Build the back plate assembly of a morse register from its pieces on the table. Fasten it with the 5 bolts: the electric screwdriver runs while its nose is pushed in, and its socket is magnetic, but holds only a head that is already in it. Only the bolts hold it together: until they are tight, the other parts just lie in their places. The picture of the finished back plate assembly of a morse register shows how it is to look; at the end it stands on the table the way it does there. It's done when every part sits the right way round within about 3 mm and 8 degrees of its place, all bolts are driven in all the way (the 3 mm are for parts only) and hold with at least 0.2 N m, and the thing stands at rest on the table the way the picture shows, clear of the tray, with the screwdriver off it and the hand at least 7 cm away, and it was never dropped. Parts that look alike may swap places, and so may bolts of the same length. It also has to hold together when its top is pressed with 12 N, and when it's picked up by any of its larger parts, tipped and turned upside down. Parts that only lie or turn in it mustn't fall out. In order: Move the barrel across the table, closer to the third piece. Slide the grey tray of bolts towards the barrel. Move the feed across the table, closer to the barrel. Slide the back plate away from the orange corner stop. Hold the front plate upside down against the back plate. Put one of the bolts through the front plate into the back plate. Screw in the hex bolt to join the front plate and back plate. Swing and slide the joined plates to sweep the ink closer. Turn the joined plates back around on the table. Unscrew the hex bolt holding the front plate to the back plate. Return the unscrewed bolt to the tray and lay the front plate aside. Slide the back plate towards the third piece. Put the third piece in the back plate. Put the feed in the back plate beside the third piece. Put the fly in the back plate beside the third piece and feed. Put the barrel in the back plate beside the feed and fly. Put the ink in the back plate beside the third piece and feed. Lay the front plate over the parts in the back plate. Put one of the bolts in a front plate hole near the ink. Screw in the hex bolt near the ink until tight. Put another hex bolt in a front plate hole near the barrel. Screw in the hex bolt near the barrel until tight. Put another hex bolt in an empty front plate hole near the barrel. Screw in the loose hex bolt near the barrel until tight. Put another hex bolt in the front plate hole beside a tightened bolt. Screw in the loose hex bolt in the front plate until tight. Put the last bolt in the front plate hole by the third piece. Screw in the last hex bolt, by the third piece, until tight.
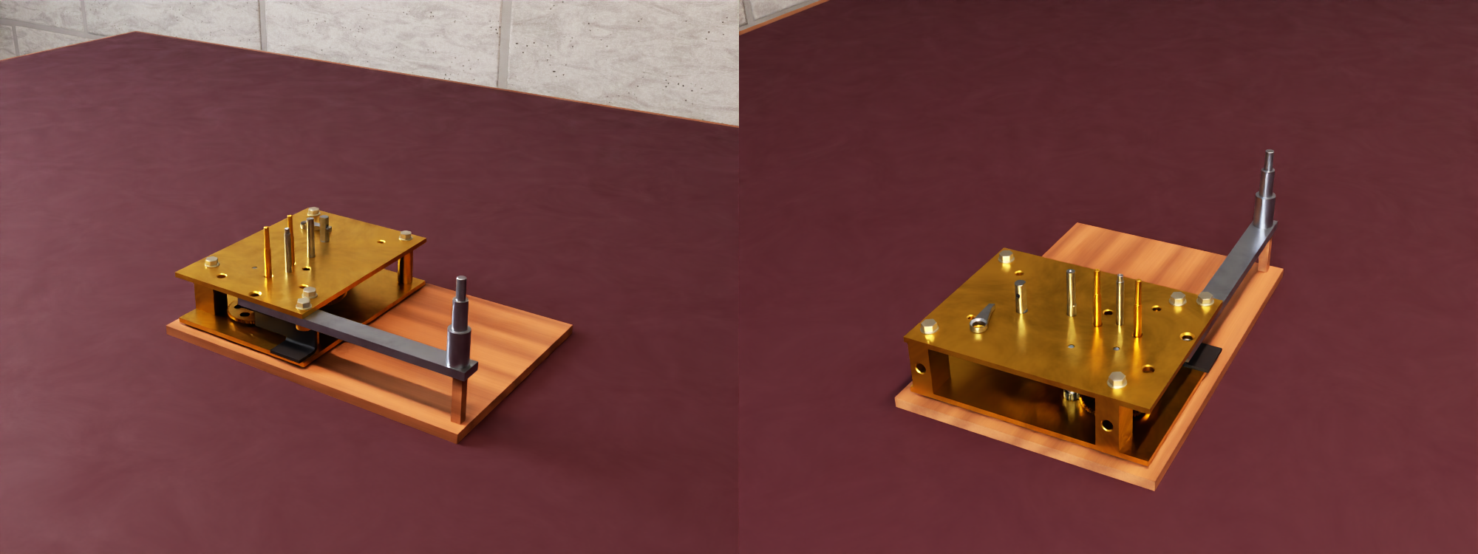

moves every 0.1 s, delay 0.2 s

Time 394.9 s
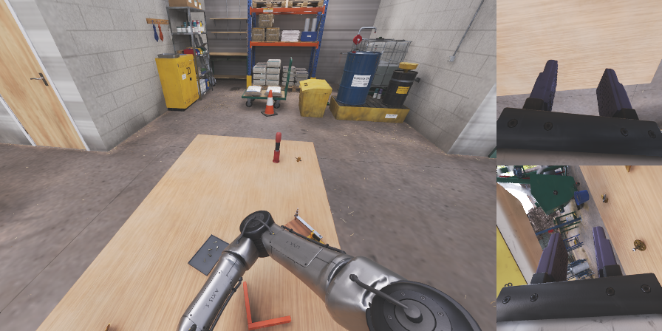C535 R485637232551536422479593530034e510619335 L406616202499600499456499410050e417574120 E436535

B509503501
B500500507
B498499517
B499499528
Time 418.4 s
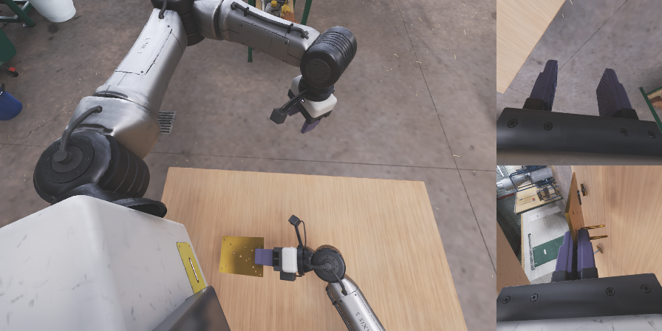C568 R504645242408538504538593498003e576617165 L532605324500600501453499588050e461563365 E562568

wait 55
R500499500500500501500
R506495497500501502500
R514489494501503502500
R521483491501506502500
R526478490501507503500
R528476490502508503500
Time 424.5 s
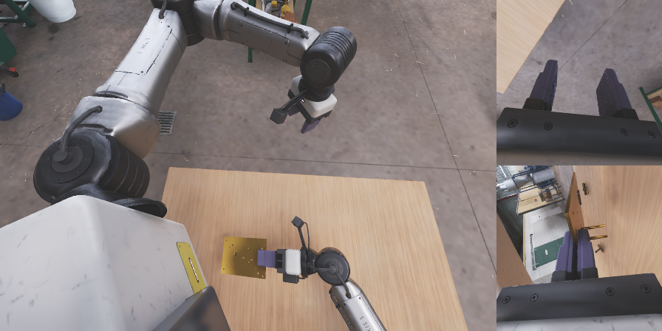C568 R507643241407537506537593498003e577616161 L532605324500600501453499588050e462563365 E562568

R529476489502508503500
R529478488502508504500
R530481488502509504500
R534484488502511504500
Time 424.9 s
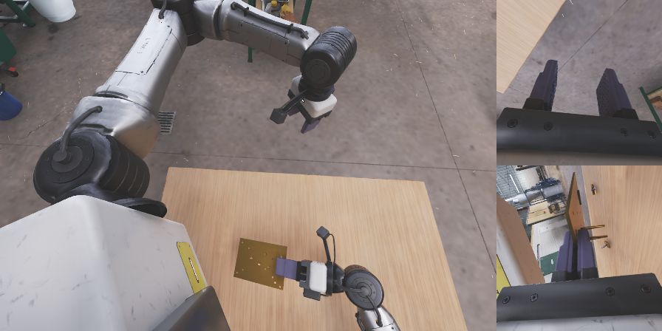C568 R518633236408533518533594496003e579609149 L532605324500600501453499588050e461563365 E562568

R538485487503512505500
R539487486503513505500
R539490486503514505500
R539492486503515506500
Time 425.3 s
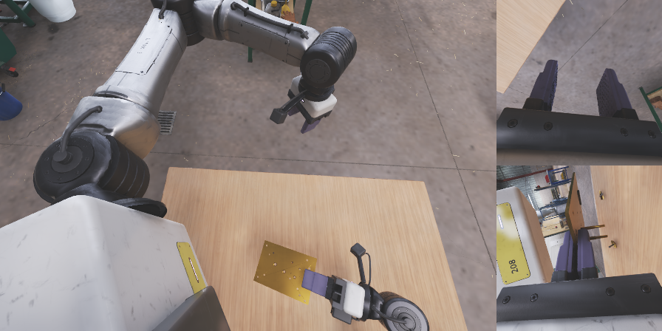C568 R533626231410527534527596494003e577603134 L532605324500600501453499588050e461563365 E562568

R541492485503515506500
R541492485503514505500
R541491484503514505500
R541491485503514505500
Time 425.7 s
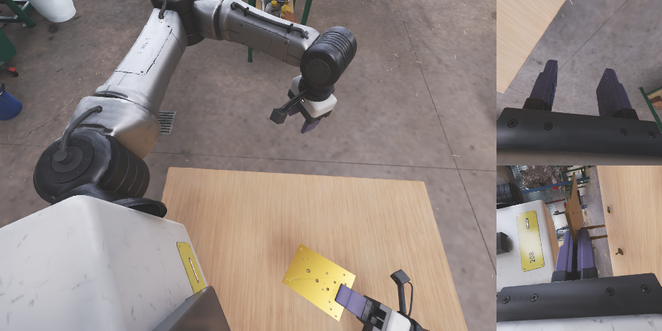C568 R550622225418519553518598493003e572599121 L532605324500600501453499588050e462563365 E562568

R541492486503515505500
R541492487504515505500e494489487
R541491486504514505500
R541490485503514505500
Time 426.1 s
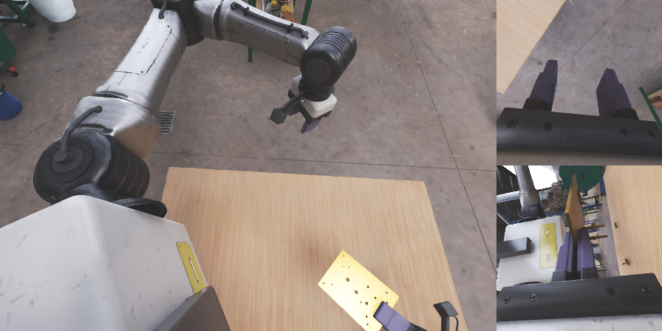C568 R568619218430511570510599494003e568594113 L532605324500600501453499588050e461563365 E562568

R539491485503514505500
R532494488503511504500
R524496491502508503500
R514497496501505502500
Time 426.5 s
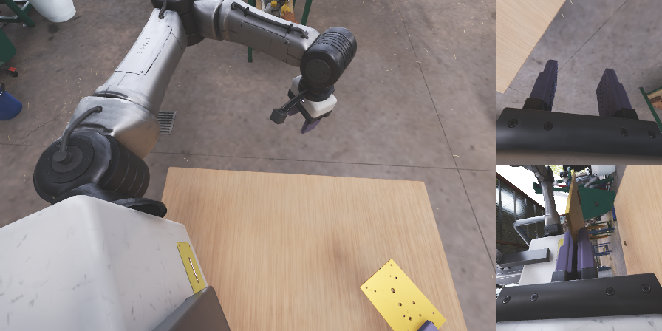C568 R585615212446504584502600497003e565591109 L532605324500600501453499588050e461563365 E562568

hold
hold
R499500500
R500500500501500500500
